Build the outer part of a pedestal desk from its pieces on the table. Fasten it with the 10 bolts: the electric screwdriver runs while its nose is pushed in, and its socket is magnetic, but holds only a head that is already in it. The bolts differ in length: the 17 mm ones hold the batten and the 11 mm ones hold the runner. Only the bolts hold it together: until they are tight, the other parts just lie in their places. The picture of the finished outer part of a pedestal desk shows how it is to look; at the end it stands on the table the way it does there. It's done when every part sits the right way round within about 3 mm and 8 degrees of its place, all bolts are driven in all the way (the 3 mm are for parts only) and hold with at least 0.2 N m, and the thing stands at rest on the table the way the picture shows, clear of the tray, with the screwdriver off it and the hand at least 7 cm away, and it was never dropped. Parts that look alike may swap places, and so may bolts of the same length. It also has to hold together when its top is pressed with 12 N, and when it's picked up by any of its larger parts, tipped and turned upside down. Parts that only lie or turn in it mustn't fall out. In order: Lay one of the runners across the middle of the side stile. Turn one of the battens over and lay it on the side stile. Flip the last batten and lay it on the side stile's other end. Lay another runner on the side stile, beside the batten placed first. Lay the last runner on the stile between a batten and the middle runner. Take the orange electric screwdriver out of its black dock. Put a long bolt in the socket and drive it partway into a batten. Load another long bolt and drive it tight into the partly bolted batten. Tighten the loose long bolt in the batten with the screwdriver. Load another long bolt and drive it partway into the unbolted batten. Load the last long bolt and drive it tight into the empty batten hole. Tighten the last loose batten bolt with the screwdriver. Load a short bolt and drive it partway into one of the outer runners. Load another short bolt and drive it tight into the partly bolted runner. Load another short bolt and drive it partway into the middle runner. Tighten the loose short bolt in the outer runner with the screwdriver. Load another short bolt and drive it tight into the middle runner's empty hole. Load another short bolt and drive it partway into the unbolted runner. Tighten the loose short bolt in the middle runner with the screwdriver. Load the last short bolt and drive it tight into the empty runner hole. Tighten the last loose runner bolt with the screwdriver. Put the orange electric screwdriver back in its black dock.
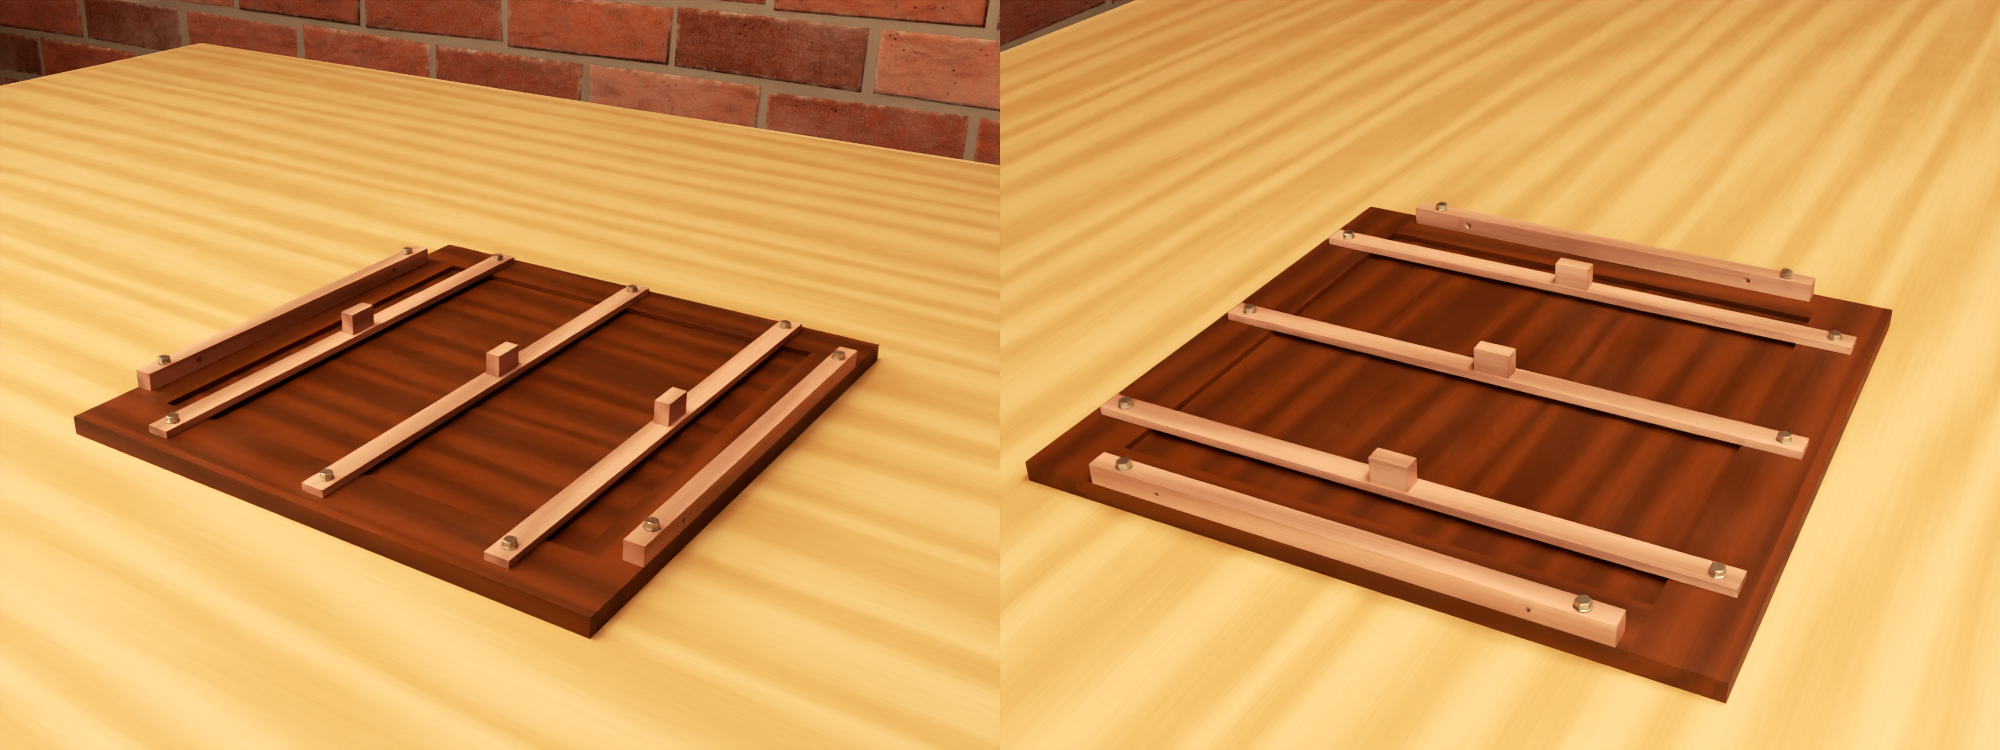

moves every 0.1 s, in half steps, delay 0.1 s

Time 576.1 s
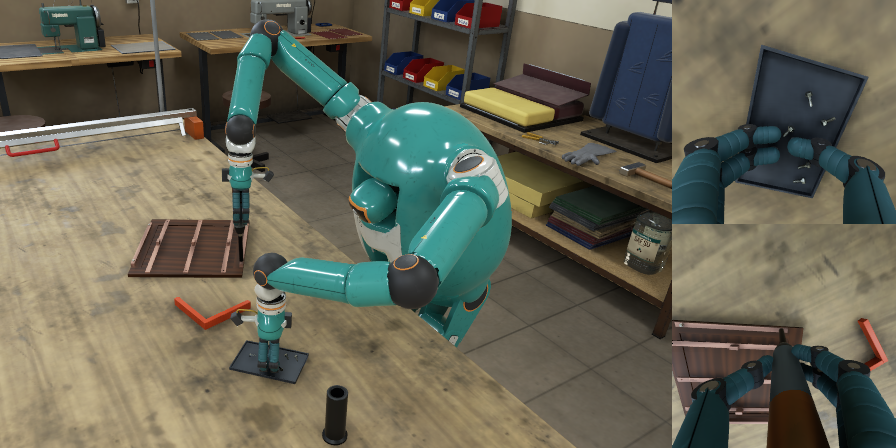C528 R450685606498600495518496402018t500482643i512516645m488519645e462583669 L478723509500600500505500600006t500512630i512489630m488489631e541645474

L498506500
L498506500
L498508499
R499520502 L498500499
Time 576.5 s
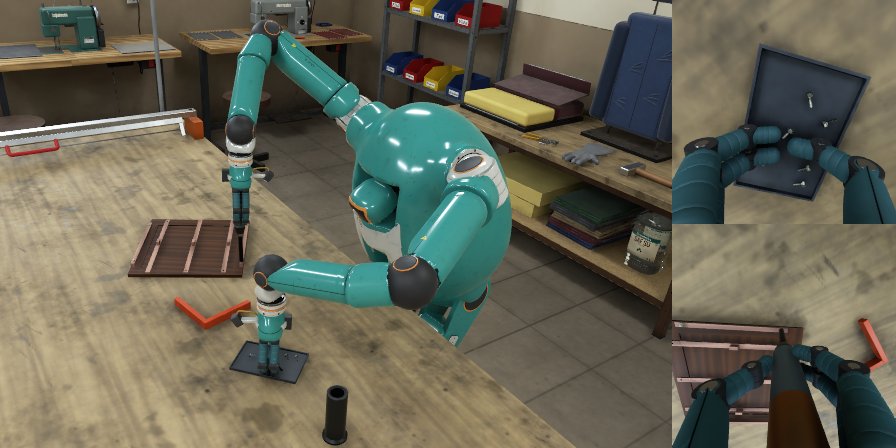C528 R450686606498600495518496402018t500482643i512516645m488519645e462583668 L478724509499600500505500600006t500512629i512489630m488489630e541646474

hold
hold
L498502500
hold
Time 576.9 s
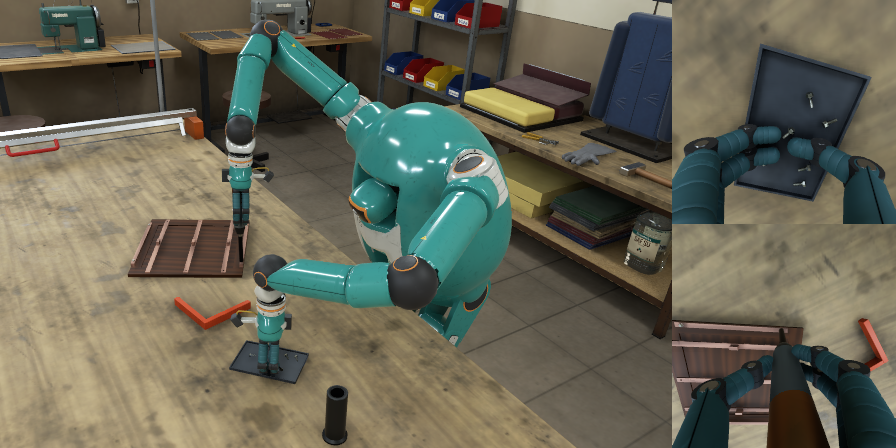C528 R450686606498600495518496402018t500482643i512516645m488519645e462584668 L478723509500600500505500600006t500512629i512489630m488489630e541645474

hold
R499520502
Lt500495500i500504500m500505500
L500502500
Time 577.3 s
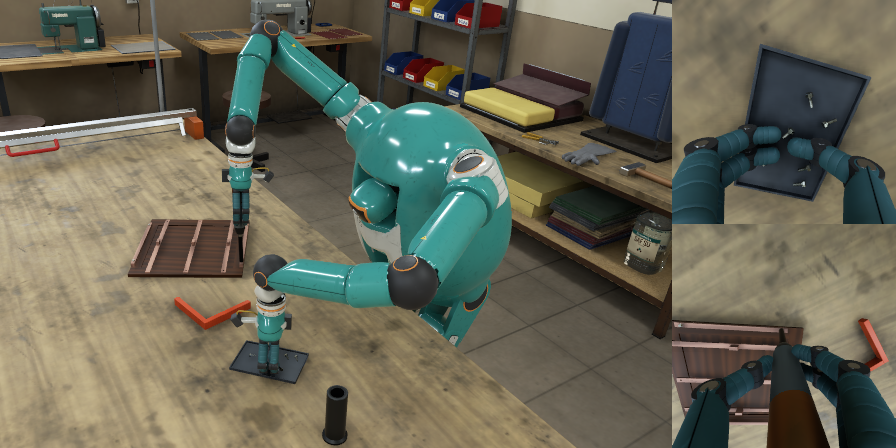C528 R450686606498600495518495402018t500482643i512516645m488519645e462584668 L478723509500600500505500600006t500512629i512489630m488489630e541645474

Lt500495500i500504500m500505500
R499520502500502500500 Lt500496500i500505500m500504500
Lt500500499i500501500m500501500
Lt500498498i500502499m500502499
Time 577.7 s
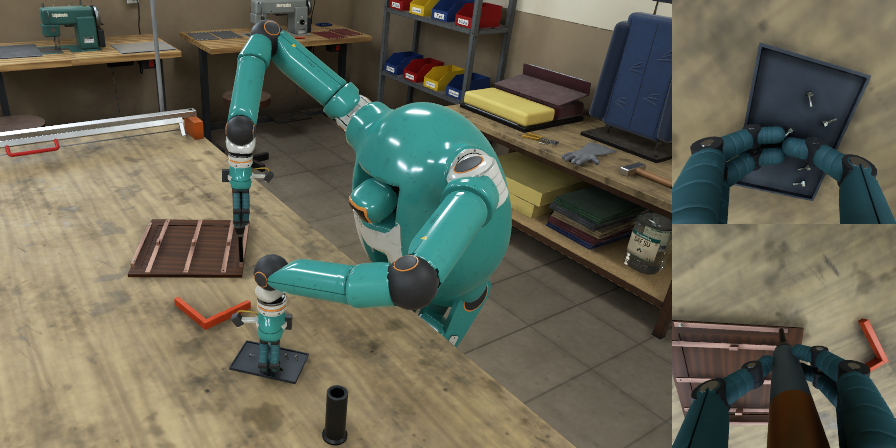C528 R450686606497600495518496402019t500482643i512516645m488519646e462583668 L478723509500600500505500600000t500506629i512494630m488494630e541645474

Lt500496497i500503498m500504498
L498498500
L498494500
L498488500t500499500i500501500m500501500
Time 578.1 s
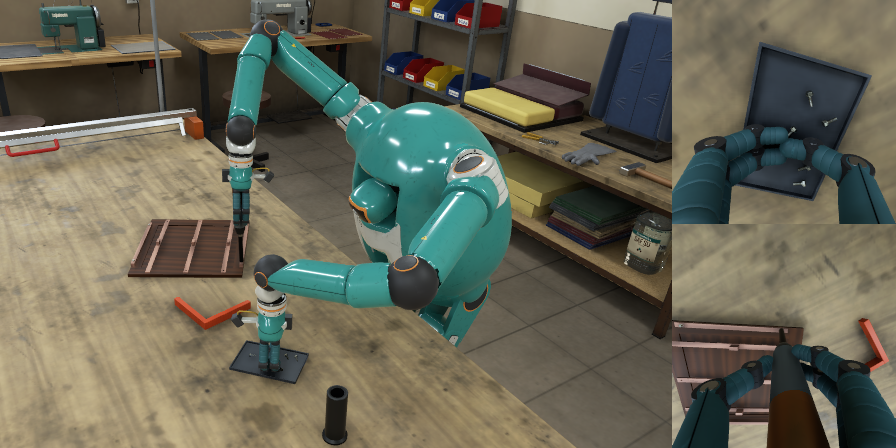C528 R450686606497600495517496402019t500482643i512516645m488519646e462583668 L478723509500600500505500600000t500504627i512496629m488496629e542645474

L499484502
L499478504t500499500i500501500m500502499
L499478504t500498499m500503498
L499486502t500497498i500502499
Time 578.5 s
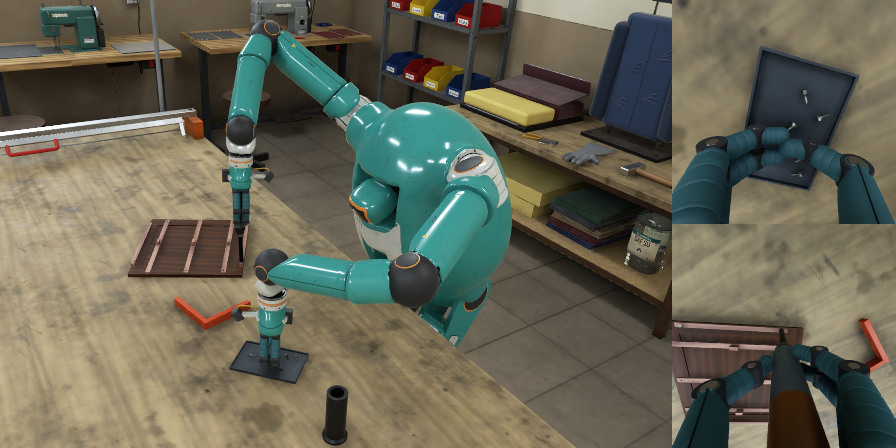C528 R450686606497600495517496402019t500482643i512516645m488519646e462583668 L479720509499600500505500600000t500504628i512497629m488496630e542644473

hold
Lt500497499m500503499
hold
hold
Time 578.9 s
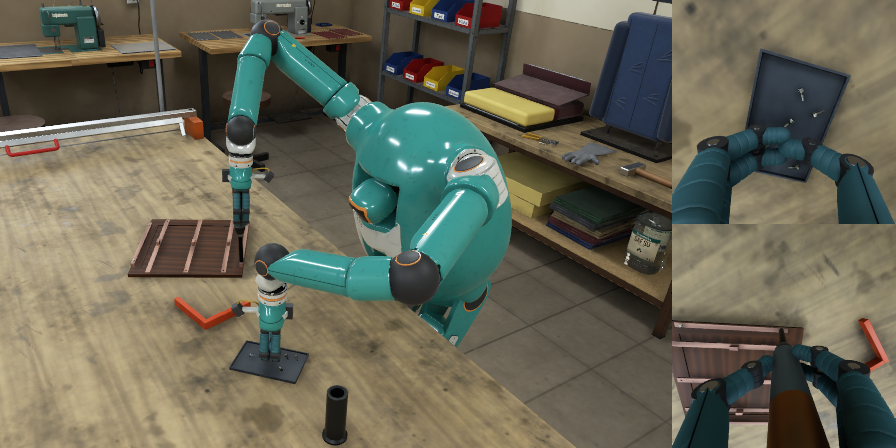C528 R450686606497600495517496402019t500482643i512516645m488519646e462583668 L479718510500600500505500600000t500504627i512498629m488496630e542643473

Lt500498499i500501500
hold
hold
hold
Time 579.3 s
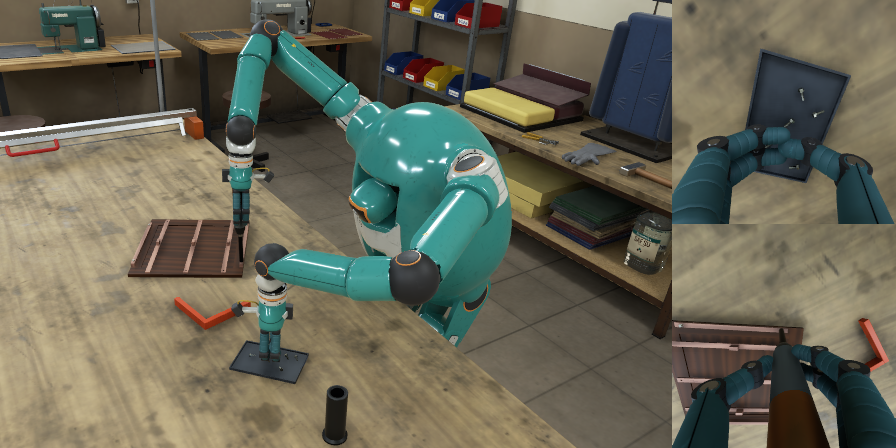C528 R450686606497600495517496402019t500482643i512516645m488519646e462583668 L479718510500600500505500600000t500503628i512497629m488496630e542643473

hold
hold
hold
hold
